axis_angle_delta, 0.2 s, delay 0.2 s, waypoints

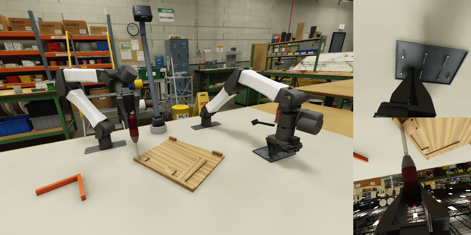R 272 -170 935, 83 9 -55, -11 99 1, 35. L 482 354 775, -1 0 -100, 7 100 0, 1. Camera 891 -222 1161, -88 34 -33, 38 93 -5

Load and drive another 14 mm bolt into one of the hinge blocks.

right position: 0.4 0.0 0.0; rotation: 0.04 0.98 0.19 1.7; gripper: 2.5
left position: -0.1 0.1 0.0; rotation: 0.33 0.21 -0.92 0.8; gripper: 0.0
